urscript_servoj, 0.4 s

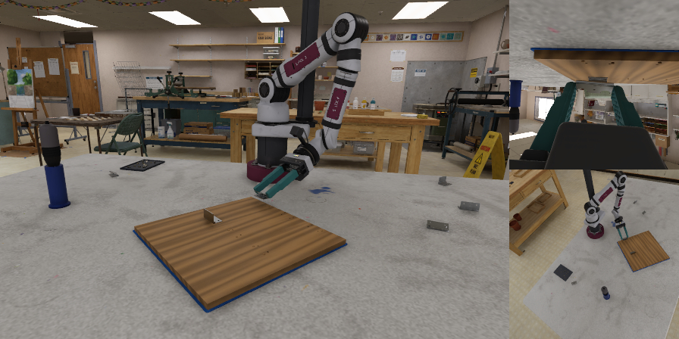R joints -52 55 141 -114 74 0, 293 28 48, 66 -59 -46, 69 72 6, 41. Camera 1015 151 295, -95 -20 -26, -21 98 2
servoj([-0.9146, 0.9588, 2.4539, -1.9970, 1.2848, 0.0077])
rq_move(125)

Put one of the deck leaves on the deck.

servoj([-0.9334, 1.0038, 2.4409, -2.0275, 1.2822, -0.0166])
rq_move(137)
